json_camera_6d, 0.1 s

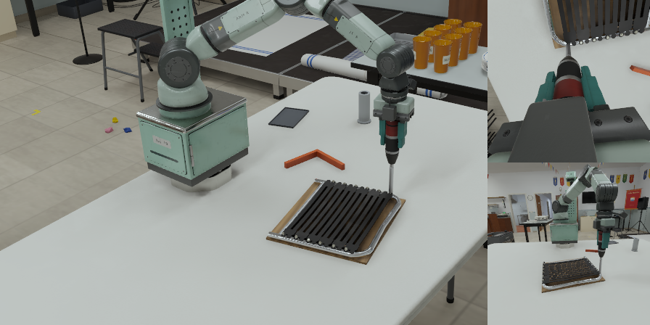R 395 -58 1778, 8 88 47, -87 -17 46, 37. Camera 1006, -8 -88 -47
{"arm": {"position": [0.395, -0.058, 1.778], "rotation": [-0.485, 0.447, -0.751, -0.871, -0.173, 0.460], "gripper": 0.037}}

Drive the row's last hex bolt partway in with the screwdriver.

{"arm": {"position": [0.396, -0.053, 1.781], "rotation": [-0.485, 0.449, -0.750, -0.871, -0.170, 0.462], "gripper": 0.000}}
